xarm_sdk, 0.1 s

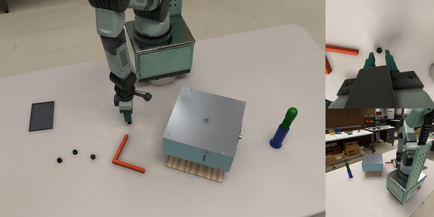R 255 -205 49, 0 0 -100, -97 24 0, 32. Camera 1046 -285 1085, -60 17 -78, 27 96 0
arm.set_servo_cartesian([254.7, -204.5, 49.3, -179.9, 0.2, -103.8])
arm.set_gripper_position(293)

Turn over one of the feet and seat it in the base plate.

arm.set_servo_cartesian([254.6, -204.6, 47.8, -179.8, 2.7, -103.8])
arm.set_gripper_position(376)
